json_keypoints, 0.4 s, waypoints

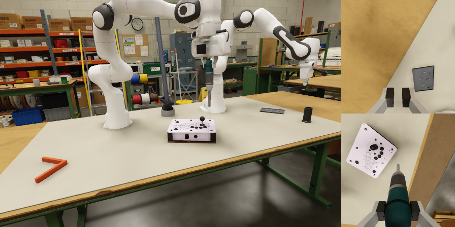R 559 23 1130, 1 0 -100, 98 17 1, 34. L 348 873 953, 0 0 -100, 44 -90 -1, 12. Camera 1278 -383 1172, -91 29 -29, 32 95 -5
{"right": {"points": [558.7, 23.2, 1250.4, 532.9, 18.7, 1130.2, 585.7, 28.0, 1130.5]}, "left": {"points": [348.8, 872.6, 1073.0, 355.2, 859.0, 952.9, 341.3, 887.3, 953.1]}}

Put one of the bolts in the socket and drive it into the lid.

{"right": {"points": [558.6, 23.4, 1251.4, 549.4, 21.8, 1131.4, 569.1, 25.3, 1131.5]}, "left": {"points": [322.8, 833.9, 1044.9, 335.4, 825.2, 924.8, 309.1, 842.6, 924.9]}}
